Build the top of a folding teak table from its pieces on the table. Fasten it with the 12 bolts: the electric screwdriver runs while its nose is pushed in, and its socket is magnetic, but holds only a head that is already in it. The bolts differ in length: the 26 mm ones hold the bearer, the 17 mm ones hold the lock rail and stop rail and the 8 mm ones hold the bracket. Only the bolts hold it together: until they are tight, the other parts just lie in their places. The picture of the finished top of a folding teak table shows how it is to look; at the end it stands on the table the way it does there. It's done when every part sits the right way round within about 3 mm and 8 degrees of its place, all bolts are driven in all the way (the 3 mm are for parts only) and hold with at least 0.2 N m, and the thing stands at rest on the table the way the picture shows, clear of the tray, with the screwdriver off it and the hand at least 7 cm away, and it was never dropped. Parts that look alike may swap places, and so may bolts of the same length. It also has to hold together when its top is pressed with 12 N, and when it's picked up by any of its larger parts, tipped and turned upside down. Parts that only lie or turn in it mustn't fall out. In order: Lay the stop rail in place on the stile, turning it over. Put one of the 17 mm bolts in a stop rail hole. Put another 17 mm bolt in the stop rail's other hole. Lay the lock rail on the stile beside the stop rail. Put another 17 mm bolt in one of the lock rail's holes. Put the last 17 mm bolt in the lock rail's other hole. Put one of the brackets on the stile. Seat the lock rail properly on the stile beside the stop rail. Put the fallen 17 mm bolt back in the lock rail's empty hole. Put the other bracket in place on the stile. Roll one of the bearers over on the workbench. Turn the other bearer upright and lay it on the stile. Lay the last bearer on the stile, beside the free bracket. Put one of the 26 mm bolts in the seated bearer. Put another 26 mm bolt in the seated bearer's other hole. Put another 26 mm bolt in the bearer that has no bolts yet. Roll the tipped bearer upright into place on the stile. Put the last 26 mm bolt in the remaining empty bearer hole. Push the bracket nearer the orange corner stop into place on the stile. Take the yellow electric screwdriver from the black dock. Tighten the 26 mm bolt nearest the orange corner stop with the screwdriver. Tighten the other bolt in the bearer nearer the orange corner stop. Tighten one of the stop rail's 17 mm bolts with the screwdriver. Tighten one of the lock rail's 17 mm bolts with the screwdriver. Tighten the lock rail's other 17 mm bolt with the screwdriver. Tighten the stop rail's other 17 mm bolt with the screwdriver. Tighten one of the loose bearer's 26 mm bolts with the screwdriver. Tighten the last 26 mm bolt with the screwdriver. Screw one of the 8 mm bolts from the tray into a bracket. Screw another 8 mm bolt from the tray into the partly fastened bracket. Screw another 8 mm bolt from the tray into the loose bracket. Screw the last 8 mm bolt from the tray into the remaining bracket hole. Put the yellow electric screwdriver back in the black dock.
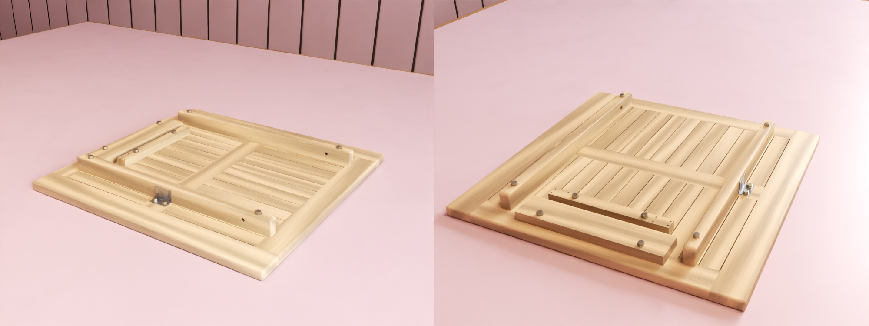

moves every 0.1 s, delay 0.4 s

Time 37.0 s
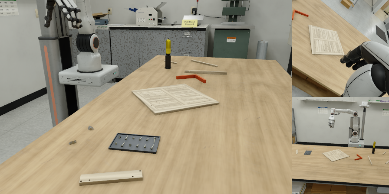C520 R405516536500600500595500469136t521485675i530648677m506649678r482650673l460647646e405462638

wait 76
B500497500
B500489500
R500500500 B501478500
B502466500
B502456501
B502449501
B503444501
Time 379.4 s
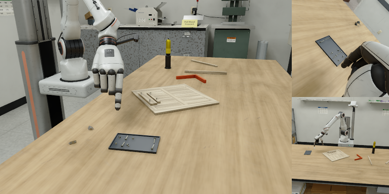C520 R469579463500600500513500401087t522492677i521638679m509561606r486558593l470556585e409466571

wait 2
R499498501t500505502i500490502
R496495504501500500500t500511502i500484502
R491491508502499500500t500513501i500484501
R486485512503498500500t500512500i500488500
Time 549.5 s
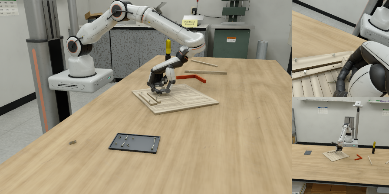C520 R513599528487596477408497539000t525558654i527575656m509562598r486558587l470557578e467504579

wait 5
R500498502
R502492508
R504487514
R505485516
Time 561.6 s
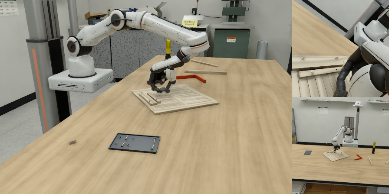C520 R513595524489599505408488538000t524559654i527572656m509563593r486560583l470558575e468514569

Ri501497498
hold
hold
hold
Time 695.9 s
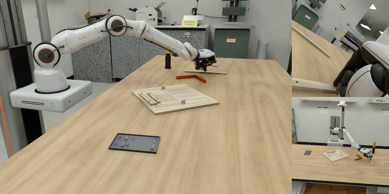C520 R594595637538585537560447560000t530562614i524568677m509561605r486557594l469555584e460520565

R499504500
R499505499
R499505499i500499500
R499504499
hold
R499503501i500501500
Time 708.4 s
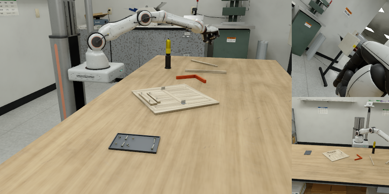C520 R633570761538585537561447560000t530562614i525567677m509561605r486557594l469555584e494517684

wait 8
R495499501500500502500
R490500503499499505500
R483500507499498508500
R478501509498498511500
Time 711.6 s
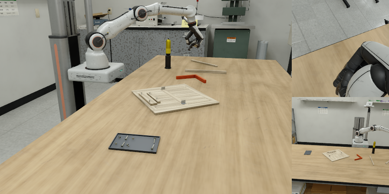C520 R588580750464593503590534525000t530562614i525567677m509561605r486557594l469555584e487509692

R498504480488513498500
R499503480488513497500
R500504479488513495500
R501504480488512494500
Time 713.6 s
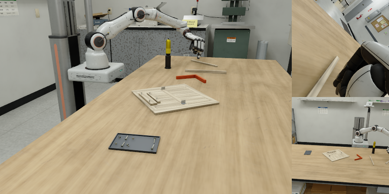C520 R598589711502594465567472431000t530562614i525567677m509561605r486557594l469555584e484512702

R504501497497502491500
R502501498498501494500
R500500499499501497500
hold
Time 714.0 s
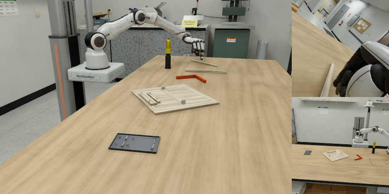C520 R603591708521588458552453428000t530562614i525567677m509561605r486557594l469555584e485516704

hold
hold
hold
hold
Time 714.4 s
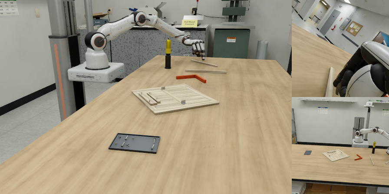C520 R605592707528585455545447428000t530562614i525567677m509561605r486557594l469555584e485519705

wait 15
R499501500
R499504500
R499506500
R499506500
R499505500
hold
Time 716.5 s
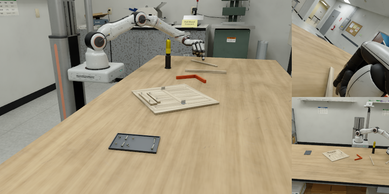C520 R605592707528585455545447428000t530562614i525567677m509561605r486557594l469555584e485519705

R499499499
hold
hold
hold
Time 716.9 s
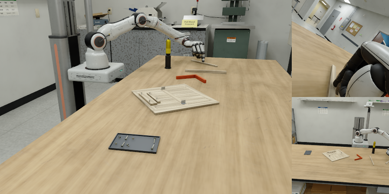C520 R605595708528584455545447428000t530562614i525567677m509561605r486557594l469555584e486521706

R499500499
R499503499
R498505499
R498504500
hold
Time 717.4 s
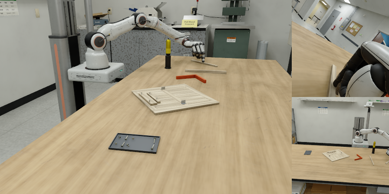C520 R605595707528585455545447428000t530562614i525567677m509561605r486557594l469555584e486521706

R499503499
R498502498i499500500
R496502497
R494502496
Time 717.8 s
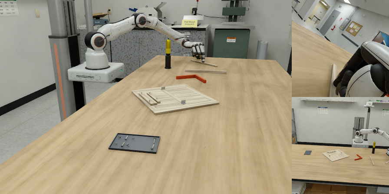C520 R605596708529584455545446428000t530562614i525568677m509561605r486557594l469555584e486522706

R493502495
R493503495
R494503495
R494504496
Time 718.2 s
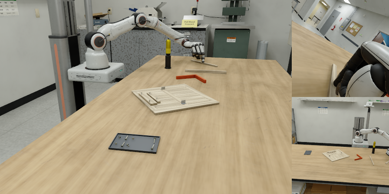C520 R605596707529584455545446429000t530562614i524569677m509561605r486557594l469555584e486521706

R495504496i500498499
R495504496
R496503497
R496502497i500497499
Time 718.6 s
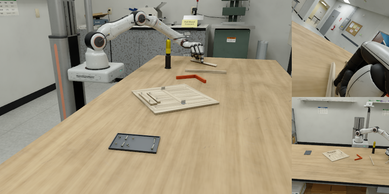C520 R602596706529584455545446428000t530562614i524569677m509561605r486557594l469555584e485518705

R495500497
R495498497
Ri500501500
Ri500502501
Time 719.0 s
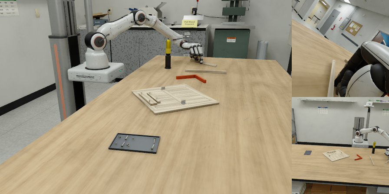C520 R601598705528584455545446429000t530562614i524568677m509561605r486557594l469555584e484516705

hold
Ri500499500
Ri500499500
R498498499
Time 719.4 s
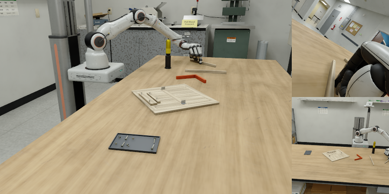C520 R599598704528584455545446428000t530562614i525567676m509561605r486557594l469555584e484515704

R497497498
R496494498
R496489498
R497483498
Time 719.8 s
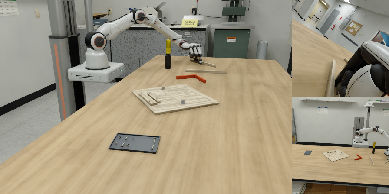C520 R599598704528585455545447428000t530562614i525567677m509561605r486557594l469555584e484515704

R497480498
R498479498
R498479499
R498481499
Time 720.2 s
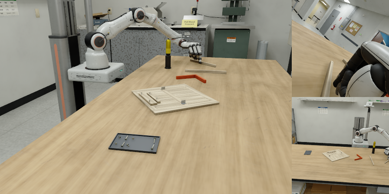C520 R598595703528584455545446429000t530562614i525566676m509561605r486557594l469555584e483512704

R498489499
hold
hold
hold
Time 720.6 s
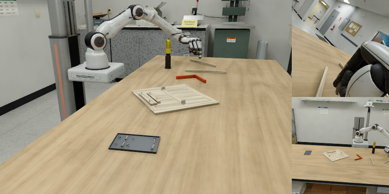C520 R598586703528585455545447428000t530562614i525566676m509561605r486557594l469555584e481507702

hold
hold
hold
hold
hold
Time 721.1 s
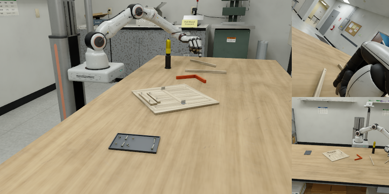C520 R598585703528585455545447428000t530562614i525566676m509561605r486557594l469555584e480506702

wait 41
R499498500
R499491500
R499484499
R499486499
hold
hold
hold
hold
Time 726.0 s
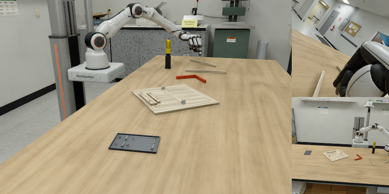C520 R598581703528584455545446428000t530562614i525566676m509561605r486557594l469555584e479505702

hold
Rt500501503i499506502m499500502
Rt499498525i498523506m499501515
Rt495474554i500551506m498517546
Rt493441558i506567501m499558566l501500500
Rt493427536i507553498m499576556
Rt496446509i506532495m501561525l501500500
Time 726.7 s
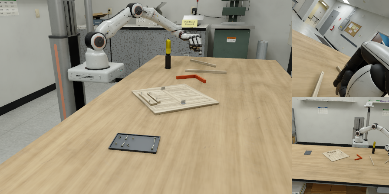C520 R598580703528585455545447428000t530562614i525567677m509561605r486557594l469555584e479505702

Rt499477498i505516496m502529503
Rt500492498i504512497m502517499
Ri503510497
hold
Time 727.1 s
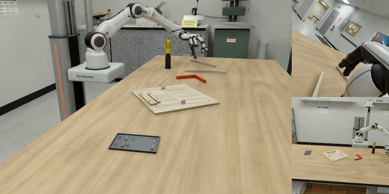C520 R598581703528585455545447428090t523511678i528632681m507611674r486557594l469555584e479505702

Rt500501501i501500500m500499500
R499498499501500501500t500511501i500495500m500493500
R500498499501499503500t500516501i500490500m500488500
R501498499501498506500t500513501i500492499m500488500
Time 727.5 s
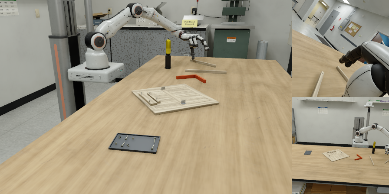C520 R598581703528584455545447428136t522486675i533646678m509647678r486557594l469555584e479505702

R501498499501498510500i500496498m500488500
R502497499502497514500i500495499m500488500
R503498498503496516500i500489500m500488500
R503498498504495517500t500501498i500488500m500488500
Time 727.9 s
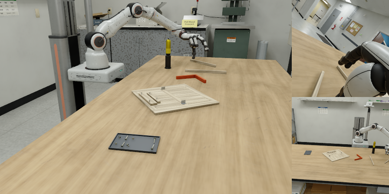C520 R598580703527585455546448428127t521493676i533639680m509642678r486557594l469555584e479504701

R503498498504494517500t500507499i500489500m500488500
R504497498504493516500t500510500i500488500m500488500
R503498498505492515500t500510500i500488500m500488500
R503499497506492514500t500511500i500488500m500488500
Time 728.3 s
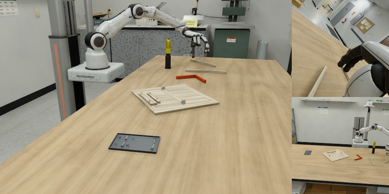C520 R598581703508591459561463430104t522500677i533627678m509625678r486557594l469555584e481506700

R503498498507492514500t500511500i500488500m500488500
R503499498507491514500t500510500i500488500m500488500
R503499498508490513500t500511500i500488500m500488500
R502499498508489512500t500511500i500488500m500495500
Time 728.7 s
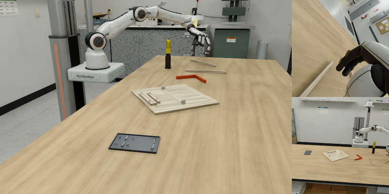C520 R599581702491593464573482434082t522510677i533614678m509611678r486557594l469555584e486510697

R502498498509488511500t500511500i500494500m500495500
R502499498509489510500t500512500i500495500
R502499497509488508500t500512500
R502500497510487508500t500502499i500497499m500498499
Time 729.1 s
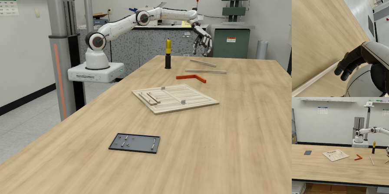C520 R600581702473592472584508446050t522524677i533597678m509594678r486557594l469555584e491517694

R502497497511487506500t500505499i500496499m500497499r500500497l501500497
R501500497511487505500t500507498i499496499m500495498r500500496l501501496
R500497498511487504500r500500496
R501498498511486502500m500498499r500500496l501501496
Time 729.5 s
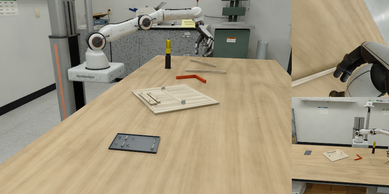C520 R600581702464590478590527465031t522539677i534591678m509591678r486557594l469555584e495524689

R502498498512486500500t500497502i501504501m500504502r500500503l500500503
R501498497512487498500t499496502m500505502r500500503l500498504
R500499497511486496500r500501504l500498504
R500498498511486494500r500500502l500500502
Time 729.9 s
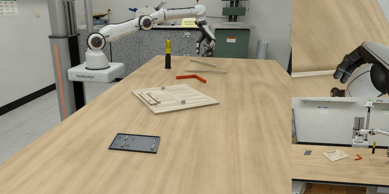C520 R601581701460590483592538487021t522544675i533587677m509587676r486557590l470556581e497524684

R500497497510487493500
R499498497510488491500
R498498497509489489500
R497498498508489487500
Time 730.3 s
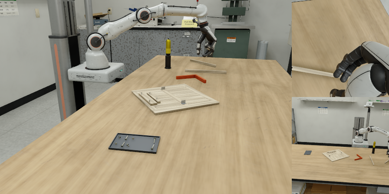C520 R602581701465593490592536517028t521542677i534591678m509591678r486557592l470555584e494512677

R497498498507490486500
R497499497506492486500
R497499497504494487500
R497500497503496490500
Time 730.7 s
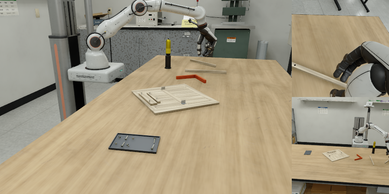C520 R603581701480598496590520539029t521541677i534591678m509591678r486557593l469556585e487500671

R497499498502497493500
hold
R498499500500500499500
hold
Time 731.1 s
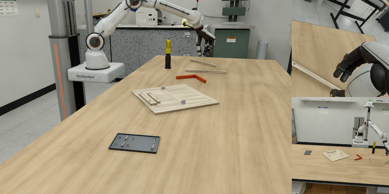C520 R604581700499600502586500551029t521541677i534591678m509591678r486557593l469556585e479490668

hold
hold
hold
hold
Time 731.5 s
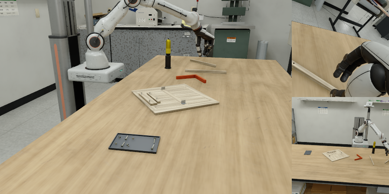C520 R604581700504600502585495553029t521541677i534591678m509591678r486557593l469556585e477487667

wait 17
R501502498
R507510494
R512518491501500499500
R514521490
R512518492
R507515495
R502513498
